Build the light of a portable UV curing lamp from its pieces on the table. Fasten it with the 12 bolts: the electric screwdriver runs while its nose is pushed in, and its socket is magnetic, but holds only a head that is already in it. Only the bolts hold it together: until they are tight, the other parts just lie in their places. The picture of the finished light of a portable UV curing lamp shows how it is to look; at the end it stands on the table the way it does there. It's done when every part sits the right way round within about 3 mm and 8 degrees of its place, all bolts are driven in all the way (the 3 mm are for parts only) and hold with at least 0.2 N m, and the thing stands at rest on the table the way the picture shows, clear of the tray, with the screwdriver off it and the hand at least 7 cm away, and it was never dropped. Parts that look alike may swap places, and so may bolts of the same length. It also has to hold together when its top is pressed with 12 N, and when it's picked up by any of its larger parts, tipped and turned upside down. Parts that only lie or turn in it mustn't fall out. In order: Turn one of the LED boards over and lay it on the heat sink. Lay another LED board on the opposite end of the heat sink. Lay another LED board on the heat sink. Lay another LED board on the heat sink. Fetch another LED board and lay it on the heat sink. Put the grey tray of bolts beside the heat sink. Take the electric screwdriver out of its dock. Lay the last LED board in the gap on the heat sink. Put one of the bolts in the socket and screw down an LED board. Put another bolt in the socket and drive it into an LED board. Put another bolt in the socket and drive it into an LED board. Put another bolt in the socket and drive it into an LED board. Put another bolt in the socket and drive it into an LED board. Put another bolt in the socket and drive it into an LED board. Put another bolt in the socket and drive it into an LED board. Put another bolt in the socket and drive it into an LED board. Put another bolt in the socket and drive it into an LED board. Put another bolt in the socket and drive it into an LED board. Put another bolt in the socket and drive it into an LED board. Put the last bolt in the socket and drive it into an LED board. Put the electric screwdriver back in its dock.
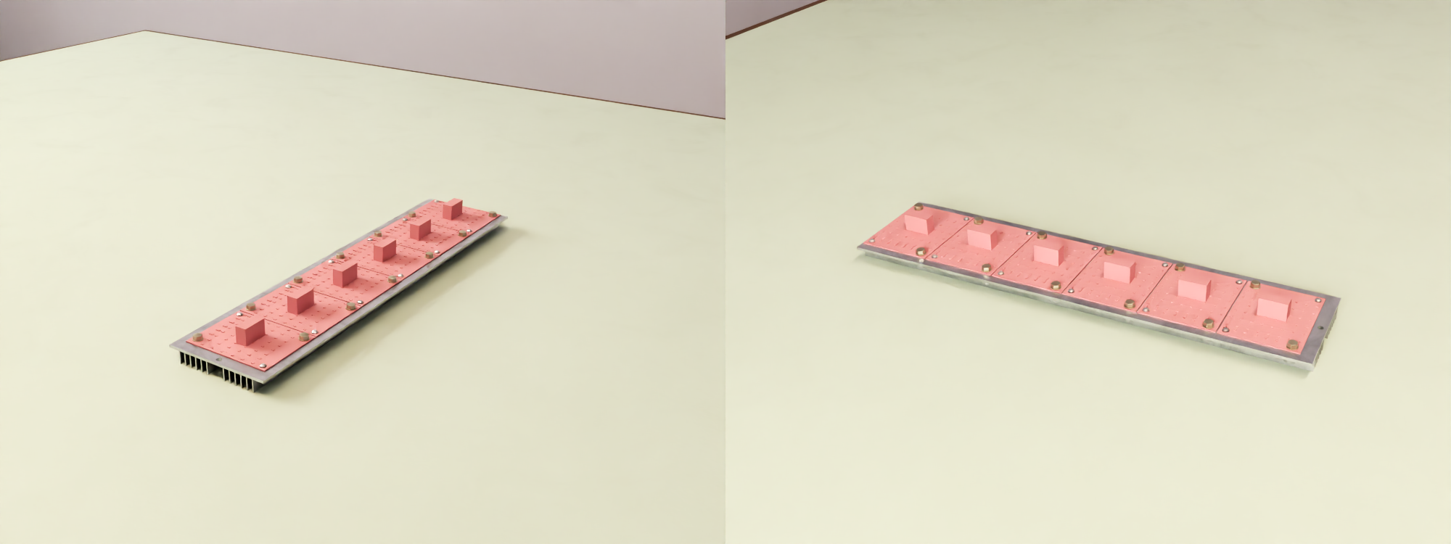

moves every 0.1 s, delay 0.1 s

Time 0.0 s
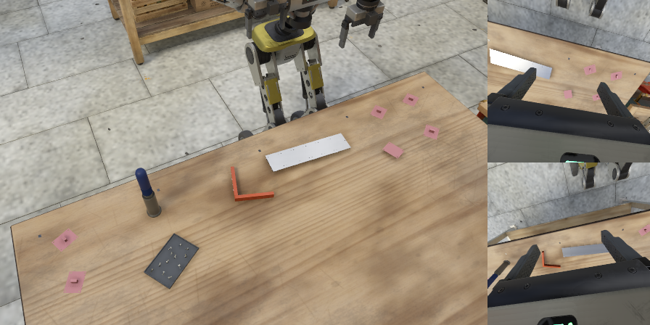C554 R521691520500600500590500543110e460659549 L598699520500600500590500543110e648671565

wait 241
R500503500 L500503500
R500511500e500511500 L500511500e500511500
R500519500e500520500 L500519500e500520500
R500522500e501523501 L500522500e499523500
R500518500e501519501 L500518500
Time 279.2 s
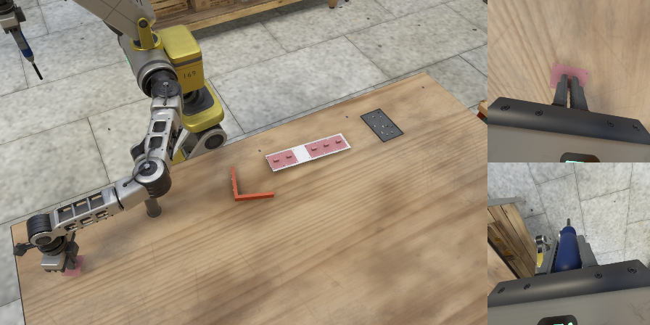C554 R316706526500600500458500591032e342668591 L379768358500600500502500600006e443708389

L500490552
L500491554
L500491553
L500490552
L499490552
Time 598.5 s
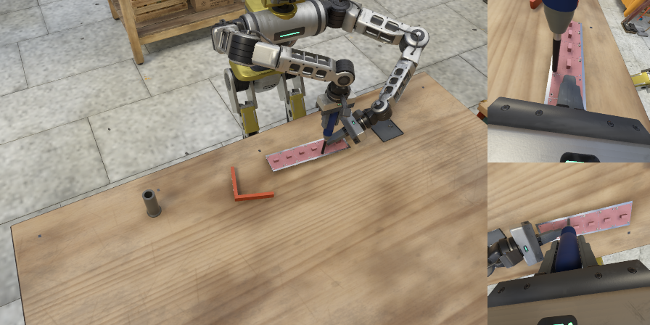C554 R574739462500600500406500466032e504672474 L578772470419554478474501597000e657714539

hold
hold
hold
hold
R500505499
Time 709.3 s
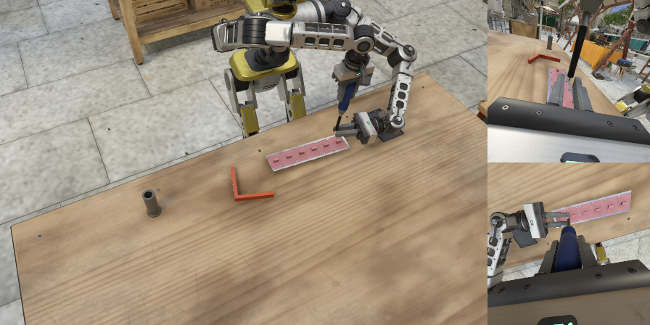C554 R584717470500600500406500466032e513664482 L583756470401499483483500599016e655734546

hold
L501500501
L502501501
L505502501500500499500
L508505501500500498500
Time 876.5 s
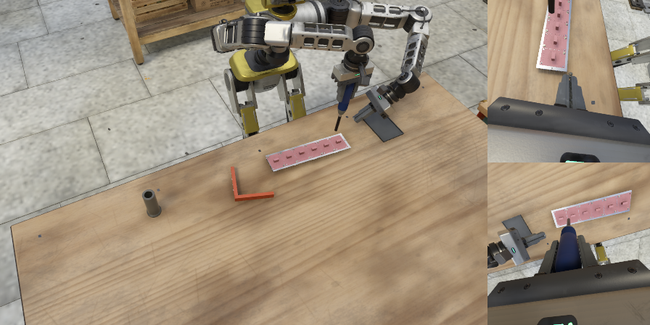C554 R584717470500600500406500466032e512664482 L604762487423562482477499597002e665710564

L470498469491503536500
L473497474493502530500
L479498482496502522500
L484498489497501513500
L489498494498500506500
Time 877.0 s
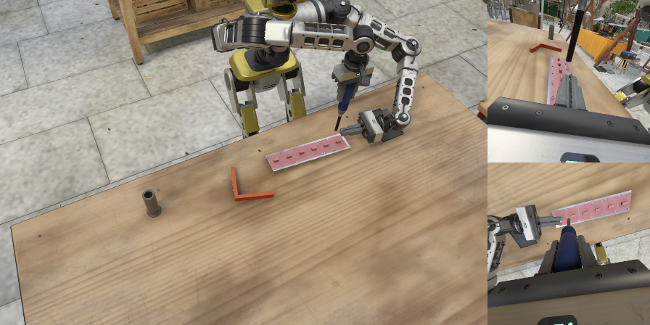C554 R584717470500600500406500466032e512664482 L589760472402505483483499599002e657731547

L494498497e499500495
L498500499
hold
hold
hold
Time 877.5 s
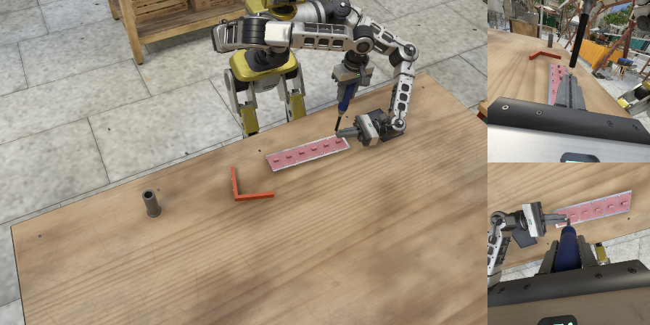C554 R584717470500600500406500466032e513665482 L585760470401500483483500599002e655733545

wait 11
L499500500
L496499500
L493498500
L493497499
L494497498
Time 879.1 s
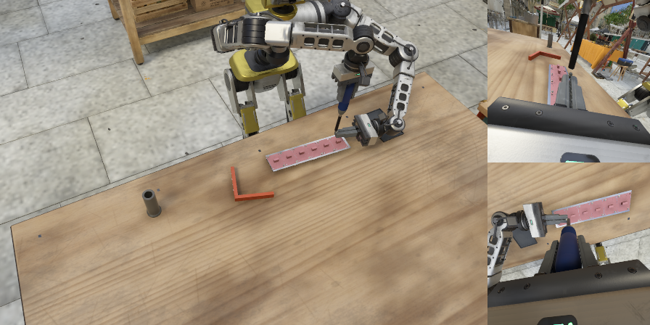C554 R584717470500600500406500466032e513664482 L584760470401500483483500599002e655733545

L497495499
L499495500
L500496500
L500496500
L500495500
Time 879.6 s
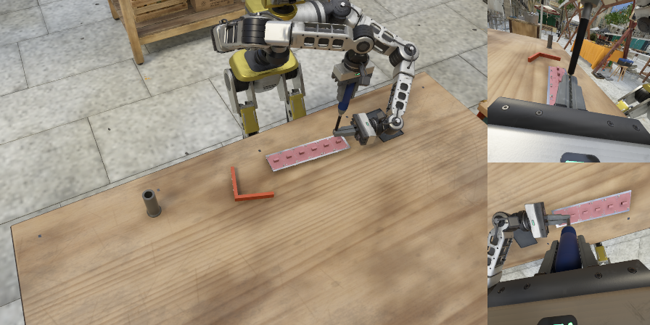C554 R584717470500600500406500466032e513664483 L582758470401500483483500599002e655732544

L500495500
L500495500
L501495500
L501494500
L501494500
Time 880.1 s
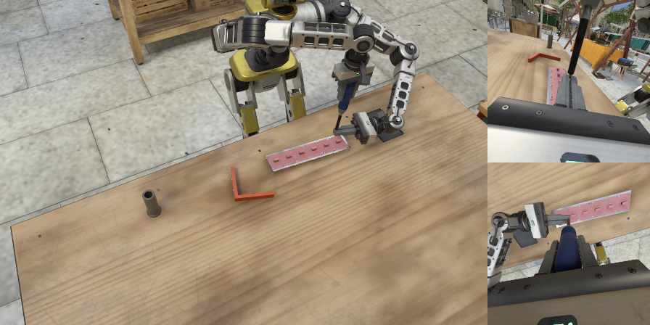C554 R584716470500600500406500466032e513664483 L583757470401501483483500599002e656731545

hold
L500497500
hold
hold
L499500500
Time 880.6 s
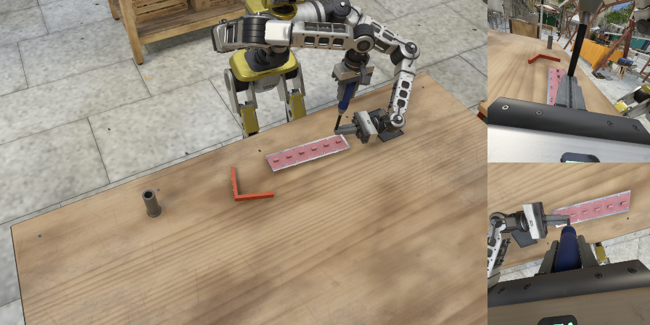C554 R584716470500600500406500466032e513664483 L583756470401501483483500599002e656731545

L499501500
L499501500
L499501500
hold
hold
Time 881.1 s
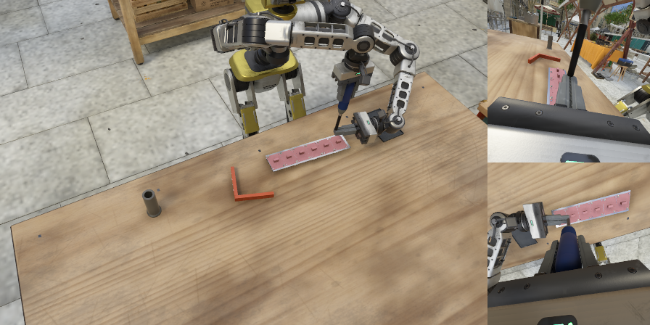C554 R584716470500600500406500466032e513664483 L583756470401500483483500599001e656732545

hold
hold
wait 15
L500499500500500501511
hold
hold
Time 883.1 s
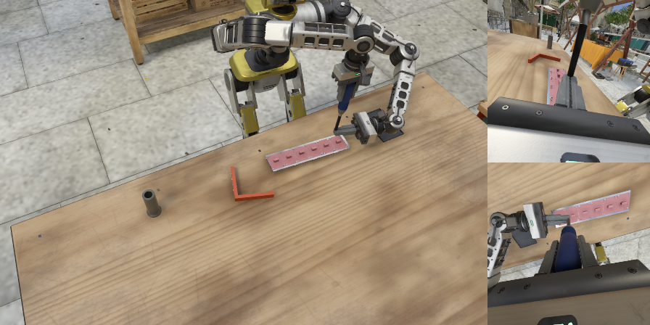C554 R584716470500600500406500466032e513664483 L583757470401500483483500599004e656732545

hold
L500502501
L502503501
L504503501500500499500
L508505503501499497500
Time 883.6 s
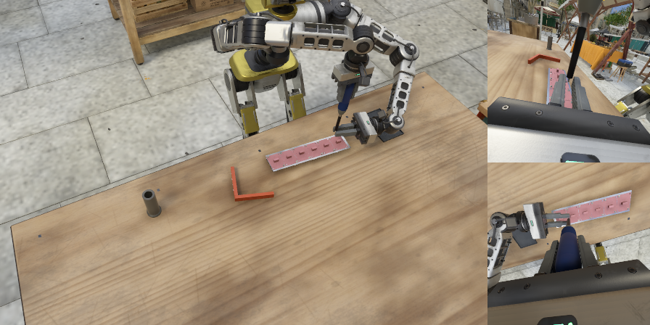C554 R584717470500600500406500466032e513665482 L583757470401499483483500599012e655732545

R501499500 L511509505501498494500
R504502501 L514514507502496488500
R507507501 L517517508504493483500
R513513501 L518520510506492479500
R518518501 L517522511507492478495
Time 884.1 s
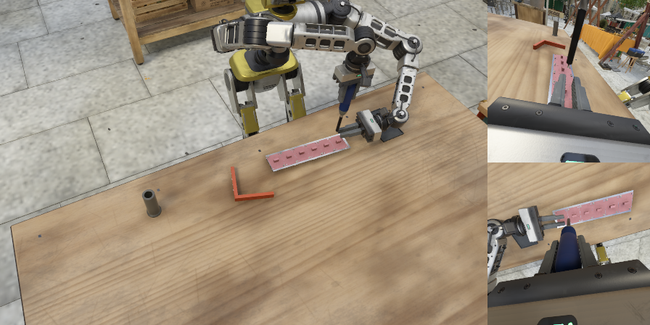C554 R585718470500600500406500466032e514665482 L589762473404517477477500597012e659727551

R522522501 L515521510506493481500
R522524501 L511520508504494486490e505485507
R519523500 L506517504503497492500
R513519500 L503513502
R507514500 L501508500
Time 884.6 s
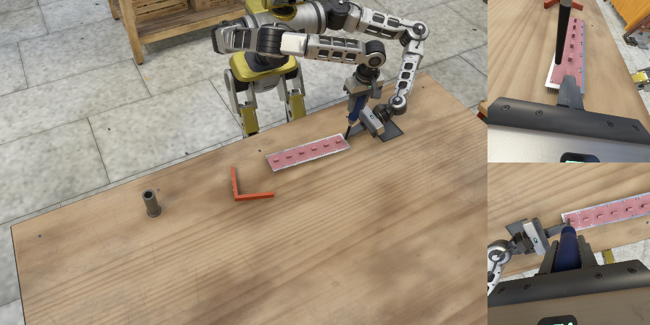C554 R596731471500600500406500466032e525674484 L596773477417546470466500594000e663719556

R502511500 L500505500
R500507499
R500503499 L500503501
R500501500
hold
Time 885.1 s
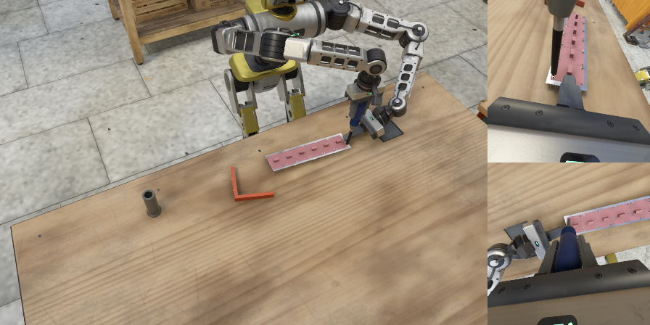C554 R598736470500600500406500466032e527677483 L596775477417546470466500594000e663720556

hold
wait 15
R500500500
R500501499
R500501499
R500501500
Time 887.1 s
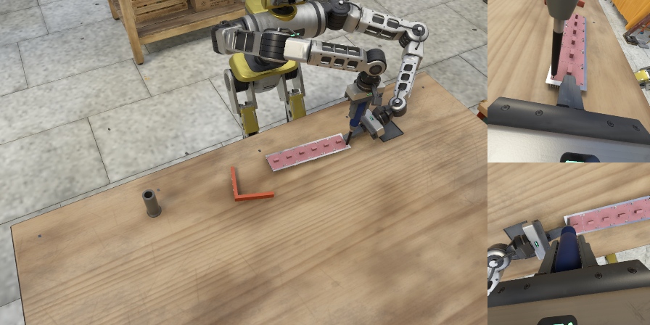C554 R598737471500600500406500466032e527677483 L596775477417546470466500594000e663720556

R500501501
R500502500
R500502500
R500501500
R500500500
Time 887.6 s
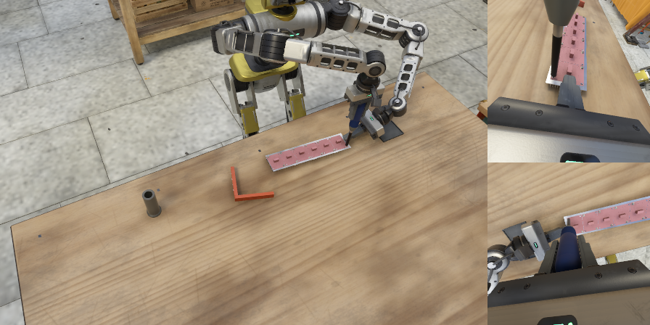C554 R598738471500600500406500466032e527677483 L596775477417546470466500594000e663720556

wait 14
R501500500
R501502500
R500504500
R500504499
R500505499
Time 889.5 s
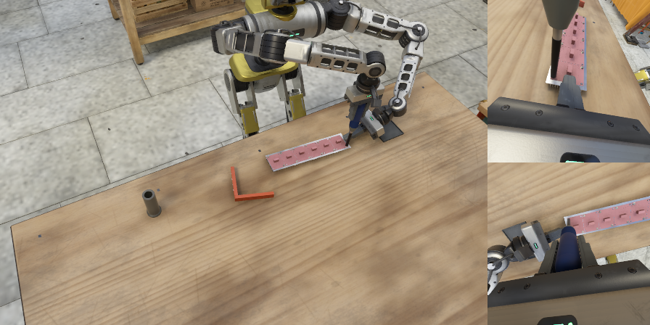C554 R598738471500600500406500466032e527678483 L596775477417546470466500594000e663720556

hold
hold
hold
R500504499
hold
